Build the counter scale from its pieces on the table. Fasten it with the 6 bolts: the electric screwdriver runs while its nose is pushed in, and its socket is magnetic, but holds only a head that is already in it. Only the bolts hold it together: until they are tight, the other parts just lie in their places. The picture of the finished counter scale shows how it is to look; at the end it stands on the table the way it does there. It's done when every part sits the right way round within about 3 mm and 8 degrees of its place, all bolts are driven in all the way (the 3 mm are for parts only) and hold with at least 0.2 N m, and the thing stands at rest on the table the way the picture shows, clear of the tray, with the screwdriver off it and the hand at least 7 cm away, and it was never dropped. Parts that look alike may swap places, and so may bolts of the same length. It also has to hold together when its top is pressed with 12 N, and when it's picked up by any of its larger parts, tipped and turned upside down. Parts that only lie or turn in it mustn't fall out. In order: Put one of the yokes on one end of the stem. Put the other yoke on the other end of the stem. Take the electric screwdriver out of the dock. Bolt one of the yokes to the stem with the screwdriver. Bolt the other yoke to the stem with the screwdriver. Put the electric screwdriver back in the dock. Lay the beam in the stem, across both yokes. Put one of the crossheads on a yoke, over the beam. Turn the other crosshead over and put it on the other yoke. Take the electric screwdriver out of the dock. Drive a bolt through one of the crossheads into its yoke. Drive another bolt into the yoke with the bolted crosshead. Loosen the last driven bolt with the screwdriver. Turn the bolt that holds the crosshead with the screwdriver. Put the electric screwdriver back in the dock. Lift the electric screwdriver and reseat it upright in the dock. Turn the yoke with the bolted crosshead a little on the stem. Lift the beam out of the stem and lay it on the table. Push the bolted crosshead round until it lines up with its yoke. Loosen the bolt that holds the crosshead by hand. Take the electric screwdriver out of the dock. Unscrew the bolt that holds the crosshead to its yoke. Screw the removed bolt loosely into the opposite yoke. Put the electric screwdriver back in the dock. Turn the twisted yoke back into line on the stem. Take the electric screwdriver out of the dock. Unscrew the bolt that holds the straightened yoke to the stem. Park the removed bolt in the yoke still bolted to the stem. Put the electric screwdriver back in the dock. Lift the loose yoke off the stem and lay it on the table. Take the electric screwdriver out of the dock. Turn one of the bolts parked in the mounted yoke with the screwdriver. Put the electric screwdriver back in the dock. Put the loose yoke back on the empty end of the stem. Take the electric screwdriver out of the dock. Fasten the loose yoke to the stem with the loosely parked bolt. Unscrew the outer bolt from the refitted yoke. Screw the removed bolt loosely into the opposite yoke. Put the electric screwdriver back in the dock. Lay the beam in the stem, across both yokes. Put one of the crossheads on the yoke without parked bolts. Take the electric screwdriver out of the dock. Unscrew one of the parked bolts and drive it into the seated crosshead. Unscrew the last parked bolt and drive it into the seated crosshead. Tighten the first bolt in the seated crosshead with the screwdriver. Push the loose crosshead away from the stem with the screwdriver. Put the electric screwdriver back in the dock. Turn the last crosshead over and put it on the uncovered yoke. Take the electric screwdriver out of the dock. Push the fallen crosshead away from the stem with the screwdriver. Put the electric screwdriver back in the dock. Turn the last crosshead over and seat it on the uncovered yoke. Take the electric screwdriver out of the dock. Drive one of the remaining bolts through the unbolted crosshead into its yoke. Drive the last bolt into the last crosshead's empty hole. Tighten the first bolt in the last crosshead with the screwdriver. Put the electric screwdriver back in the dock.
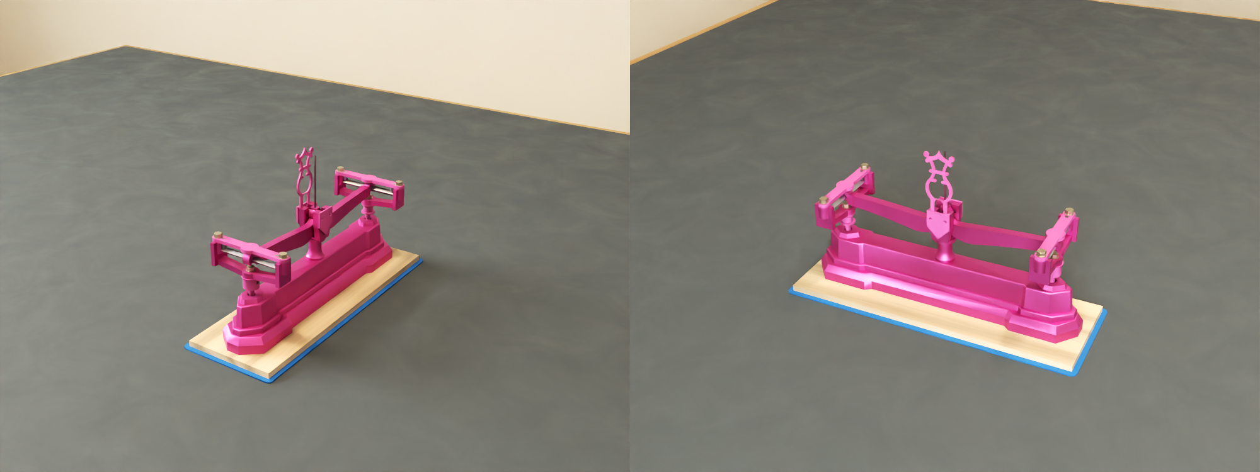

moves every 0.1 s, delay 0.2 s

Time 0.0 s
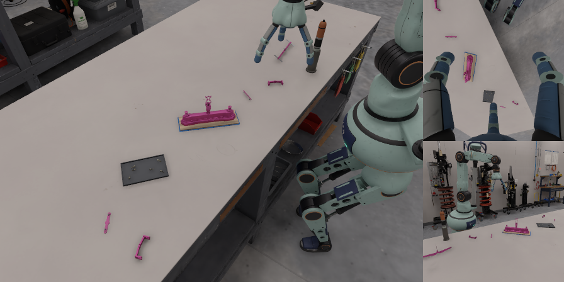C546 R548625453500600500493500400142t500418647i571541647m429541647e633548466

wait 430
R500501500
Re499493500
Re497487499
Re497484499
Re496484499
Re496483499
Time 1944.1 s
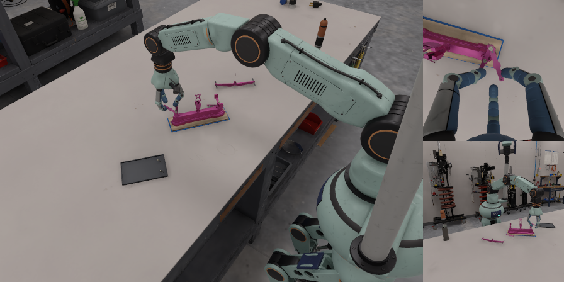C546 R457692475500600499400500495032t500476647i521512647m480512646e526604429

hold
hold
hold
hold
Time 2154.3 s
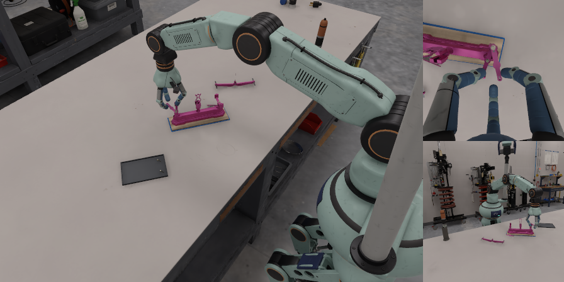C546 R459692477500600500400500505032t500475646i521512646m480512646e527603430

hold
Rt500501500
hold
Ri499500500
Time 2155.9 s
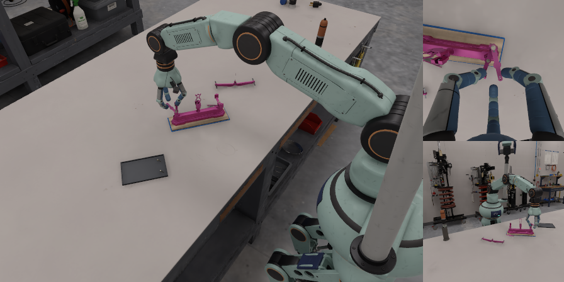C546 R459692477500600500400500507032t500476647i521512647m480512646e527603430

hold
Ri499499499
hold
hold
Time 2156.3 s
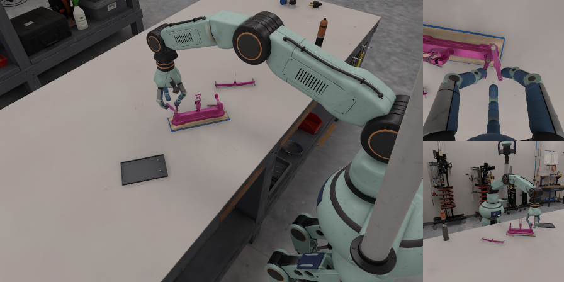C546 R459692477500600500400500507032t500476647i521512647m480512646e527603430

hold
hold
Rt500499500
Rt500499500
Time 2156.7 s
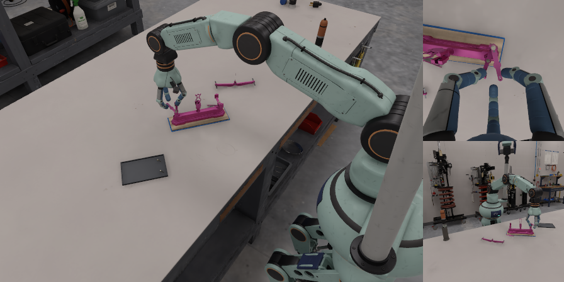C546 R459692477500600500400500507032t500476647i521512646m480512646e527603430

Rt500500499
Rt500501500
hold
Ri499498500
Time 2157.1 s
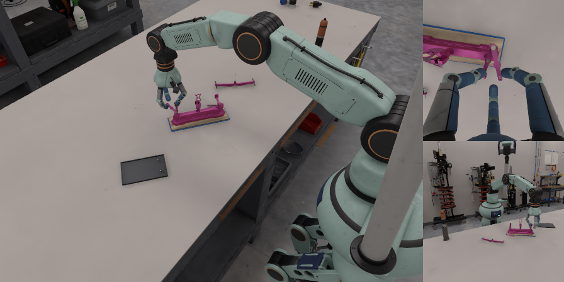C546 R459692477500600500400500507032t500476646i521512646m480512646e527603430

hold
R500501501500501500500
hold
R501501501500501500500i498499500
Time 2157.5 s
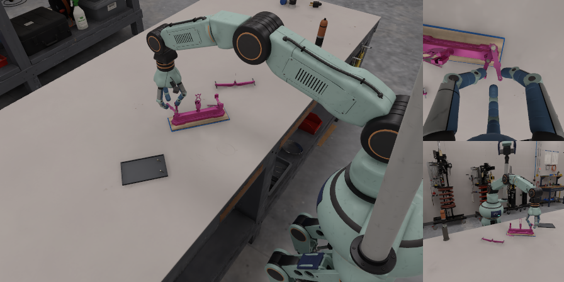C546 R459692477500600500400500508032t500476647i521512647m480512646e527603430

R501500501500501500500
hold
hold
Rt500500499i498499499
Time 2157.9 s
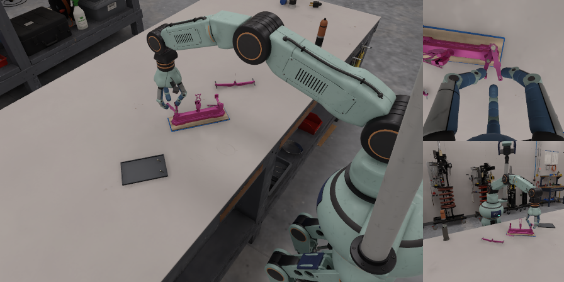C546 R459692477500600500400500509032t500476647i521512647m480512646e527603430

hold
hold
Ri499499499
hold
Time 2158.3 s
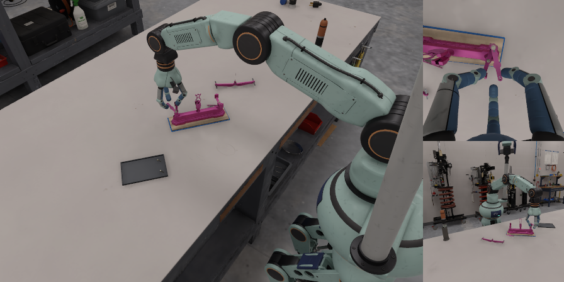C546 R459692477500600500400500509032t500476646i521512647m480512646e527603430

Rt500500501
hold
hold
hold
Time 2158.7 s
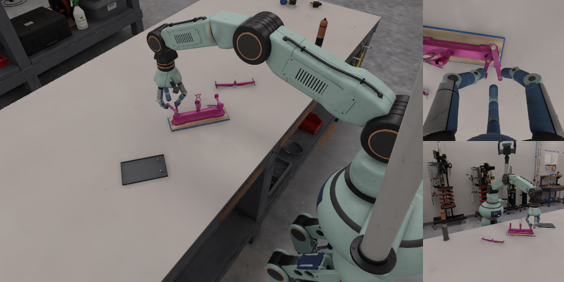C546 R459692477500600500400500509032t500476647i521512647m480512646e527603430

hold
hold
hold
hold
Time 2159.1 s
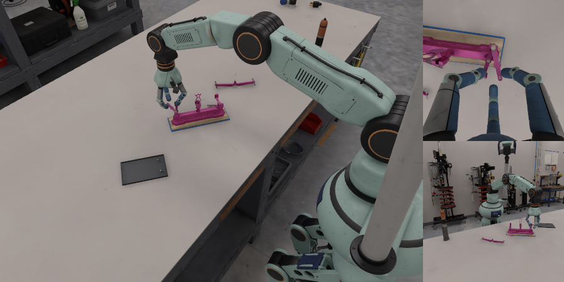C546 R459692477500600500400500509032t500476647i521512647m480512646e527603430

hold
hold
hold
Rt500500499
